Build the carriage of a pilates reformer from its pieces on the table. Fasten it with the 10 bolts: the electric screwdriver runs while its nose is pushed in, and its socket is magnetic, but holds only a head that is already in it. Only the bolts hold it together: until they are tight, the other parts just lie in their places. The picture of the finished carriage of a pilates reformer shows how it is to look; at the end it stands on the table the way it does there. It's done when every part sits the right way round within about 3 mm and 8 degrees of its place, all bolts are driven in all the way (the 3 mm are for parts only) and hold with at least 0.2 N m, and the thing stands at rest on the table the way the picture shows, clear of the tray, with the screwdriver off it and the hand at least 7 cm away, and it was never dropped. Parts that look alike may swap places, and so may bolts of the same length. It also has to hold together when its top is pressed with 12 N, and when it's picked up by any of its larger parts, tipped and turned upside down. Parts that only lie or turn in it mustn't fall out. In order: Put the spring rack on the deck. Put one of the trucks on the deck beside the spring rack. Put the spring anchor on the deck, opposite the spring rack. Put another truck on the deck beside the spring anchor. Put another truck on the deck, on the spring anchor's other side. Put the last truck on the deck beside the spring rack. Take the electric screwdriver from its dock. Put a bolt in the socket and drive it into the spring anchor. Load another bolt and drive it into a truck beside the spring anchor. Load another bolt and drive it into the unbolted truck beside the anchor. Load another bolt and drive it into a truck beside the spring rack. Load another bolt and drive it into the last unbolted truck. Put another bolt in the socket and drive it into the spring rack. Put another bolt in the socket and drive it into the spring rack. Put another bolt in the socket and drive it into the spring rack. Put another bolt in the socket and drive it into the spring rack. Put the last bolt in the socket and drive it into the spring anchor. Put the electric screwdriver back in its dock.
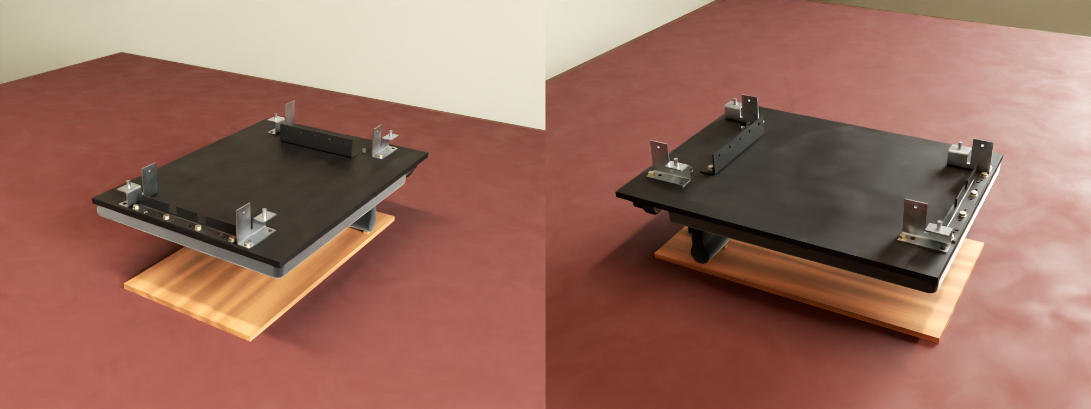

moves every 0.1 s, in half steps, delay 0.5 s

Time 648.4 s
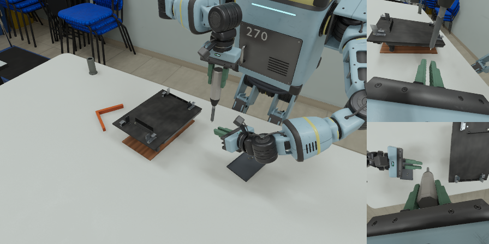C542 R525623432501600499412501548033e486581497 L530668425446538575581500559009e631621401

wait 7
R500498502 L502500500500498498500
R494498511 L506504499501496490500
R489496523 L512508500501492478500
R480496538 L520514501499486462500
R475498549 L528520502499482449500
R469498564 L538526503499472435500
R463498574 L548532503497464425500e491416478
R458498581e453498572 L548532501492460426500
R454498584502502500500 L546532501490456432500
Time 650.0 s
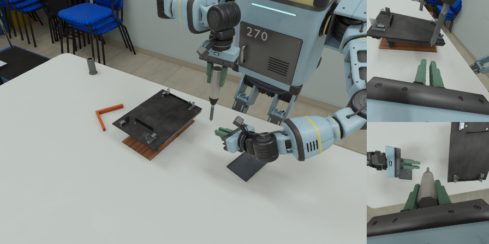C542 R524623434501600499412501548033e484581499 L531669425447543573579493562009e632619400

R456498579 L546530501487452436500
R462496567 L546526501485448437500
R463498563 L549526499481444439500
R462500565 L547526497476442444500e410408536
